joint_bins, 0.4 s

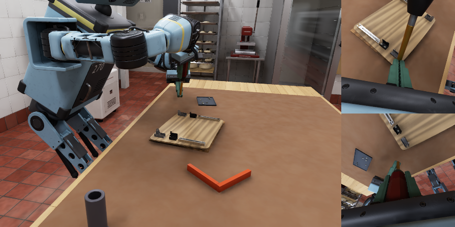R joints 120 25 -80 97 106 -81 102, 480 -7 210, -14 40 -91, -53 -80 -27, 30. L joints 78 43 -58 123 67 -62 -2, 459 53 100, 23 -66 -72, -94 -33 0, 2. Torso joints 367. Base. Camera 662 -1072 426, -20 92 -35, 98 22 2

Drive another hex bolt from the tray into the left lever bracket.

127 129 129 129 126 128 117 1 128 128 128 128 128 128 128 0 128 128 128 128
